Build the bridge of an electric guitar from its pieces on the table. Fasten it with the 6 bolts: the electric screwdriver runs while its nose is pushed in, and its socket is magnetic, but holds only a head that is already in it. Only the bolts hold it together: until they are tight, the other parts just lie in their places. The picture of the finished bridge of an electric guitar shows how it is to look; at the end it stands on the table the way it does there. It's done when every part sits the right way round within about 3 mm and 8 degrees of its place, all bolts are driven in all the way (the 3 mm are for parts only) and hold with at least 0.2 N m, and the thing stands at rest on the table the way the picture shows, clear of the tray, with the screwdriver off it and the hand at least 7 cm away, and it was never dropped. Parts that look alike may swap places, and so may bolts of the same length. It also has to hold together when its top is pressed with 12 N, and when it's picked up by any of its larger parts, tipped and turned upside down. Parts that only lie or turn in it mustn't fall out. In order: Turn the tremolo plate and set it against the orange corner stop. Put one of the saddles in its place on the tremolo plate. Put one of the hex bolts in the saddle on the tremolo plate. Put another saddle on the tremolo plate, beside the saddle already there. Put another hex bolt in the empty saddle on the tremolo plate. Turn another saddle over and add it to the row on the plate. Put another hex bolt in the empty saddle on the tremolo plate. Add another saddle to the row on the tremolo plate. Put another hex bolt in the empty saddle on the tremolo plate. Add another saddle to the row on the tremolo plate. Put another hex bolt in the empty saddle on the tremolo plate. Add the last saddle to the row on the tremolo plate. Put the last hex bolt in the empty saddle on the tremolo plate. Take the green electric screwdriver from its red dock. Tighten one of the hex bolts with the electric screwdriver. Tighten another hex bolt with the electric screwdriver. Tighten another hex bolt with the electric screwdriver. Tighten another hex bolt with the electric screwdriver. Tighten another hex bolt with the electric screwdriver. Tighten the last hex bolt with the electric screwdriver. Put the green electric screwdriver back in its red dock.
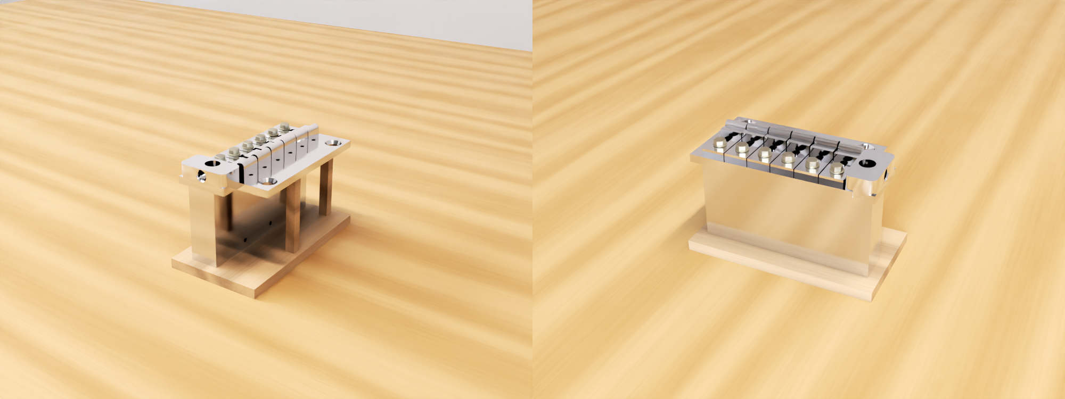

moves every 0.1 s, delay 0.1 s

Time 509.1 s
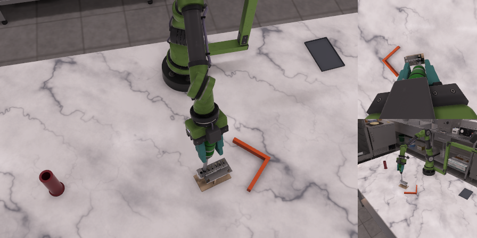C560 R521724353516594469410501456039e503644444

hold
R498502500
R499502499
R500502499
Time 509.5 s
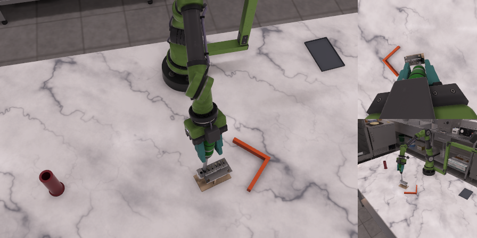C560 R521724354516594469410501456039e503644444

R500503499
hold
R500503500
R500504500
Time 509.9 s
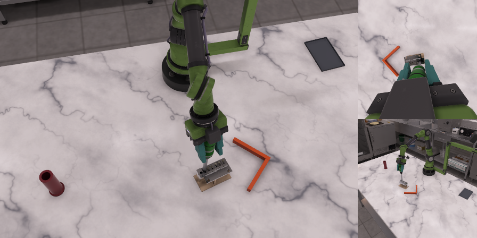C560 R521724353516594470410501456039e503644443

hold
R500504500
R500505500
hold
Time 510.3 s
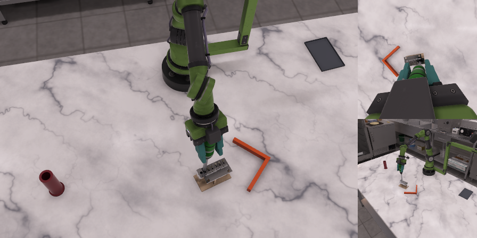C560 R521725353515594469410500456039e503644443

R499505501
R499506501
R499507501
R499508501
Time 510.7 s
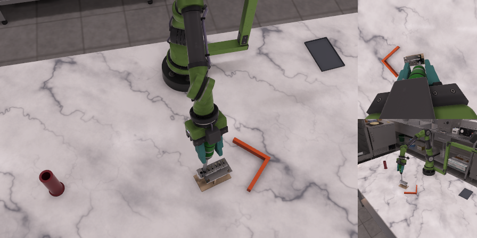C560 R521725353516594469410500456039e503644443

R499509500
R499510500
hold
R499510501
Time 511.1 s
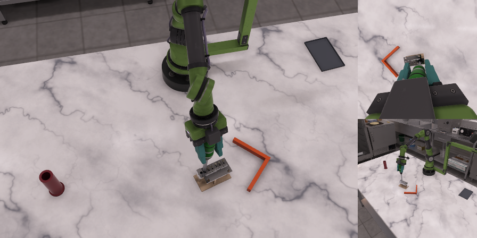C560 R521726353516594469410501456039e503644443

hold
hold
hold
hold
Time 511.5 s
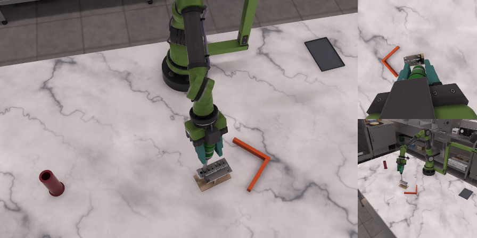C560 R521726353516594469410501456039e503644443

hold
R499510501
hold
R499511501
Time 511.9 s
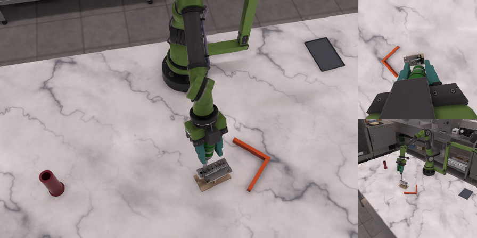C560 R521726353516594469410501456039e503644443

hold
hold
hold
hold
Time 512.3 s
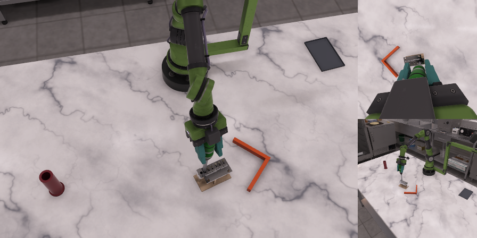C560 R521726353516594469410501456039e503644443

hold
hold
R500511500
hold
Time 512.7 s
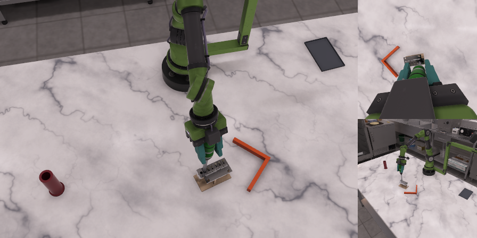C560 R521726353516594469410501456039e503644443

hold
R499511501
hold
hold
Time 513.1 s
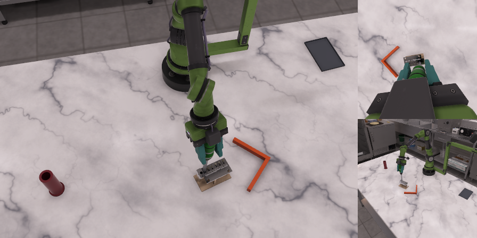C560 R521726353515594469410500456039e503644443

R500511501
hold
hold
hold
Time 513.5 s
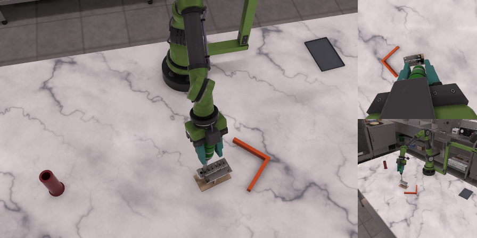C560 R521726353515594469410500456039e503644443

R499511501
hold
hold
hold
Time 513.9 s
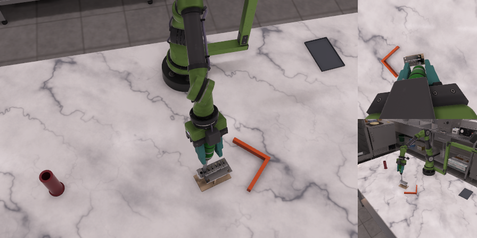C560 R521726353516594469410500456039e503644443

hold
hold
hold
hold
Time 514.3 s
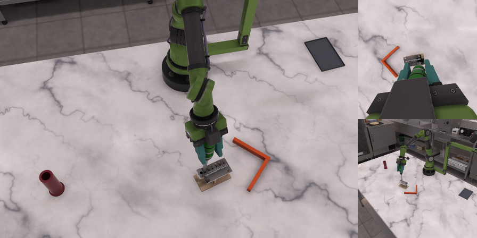C560 R521726353516594469410500456039e503644443

R500509501
R500495498
R501479496
R500478498
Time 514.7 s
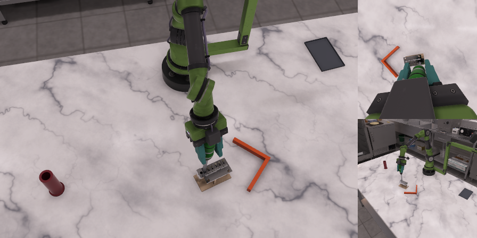C560 R521725353515594470410501456039e503644443

R499487502
R498497503
hold
R500501500
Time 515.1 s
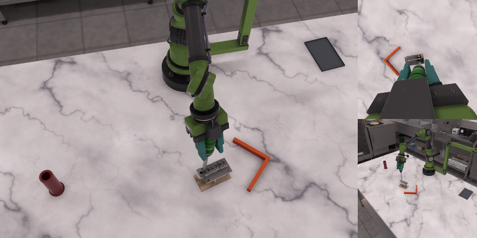C560 R521720353515594469410500456039e504643445

R500500500
hold
hold
hold
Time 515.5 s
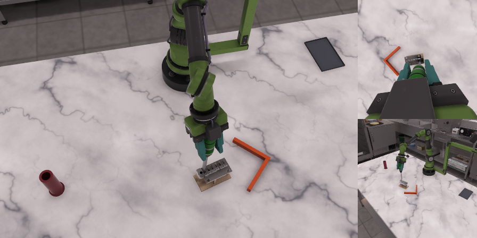C560 R521720353515594469410500456039e504643445

hold
hold
hold
hold
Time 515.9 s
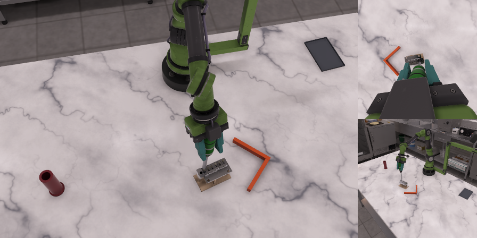C560 R521720353515594469410500456039e504643445

hold
hold
hold
hold
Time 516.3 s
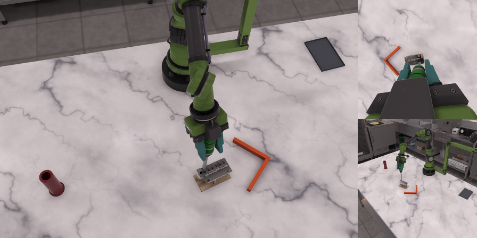C560 R521720353515594469410500456039e504643445

hold
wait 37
R502500501
R505502502
R506504503
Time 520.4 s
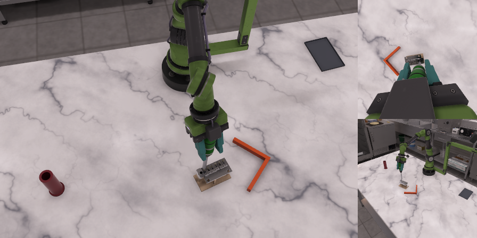C560 R521720353515594469410500456039e504643445

R506506504
R505505503
R503504502
hold
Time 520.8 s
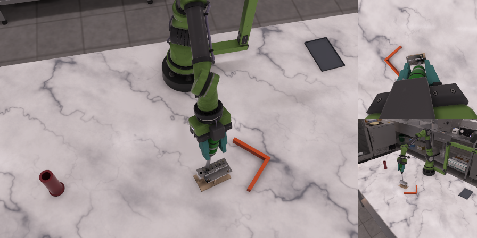C560 R524723354515594469410500456039e504643445

hold
hold
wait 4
R499500500
R499501499
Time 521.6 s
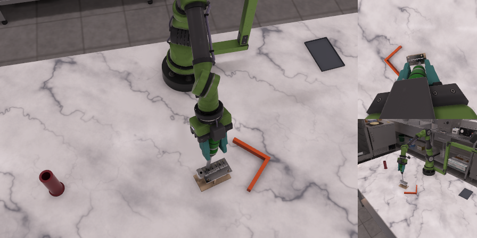C560 R524723355515594469410500456039e504643445

R500502499
R500502500
R500502501
R500503501
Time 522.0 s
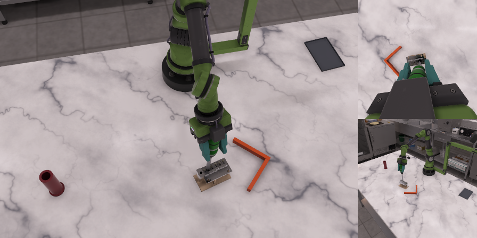C560 R524724354515594469410500456039e504643444

hold
R500503500
R500504500
hold
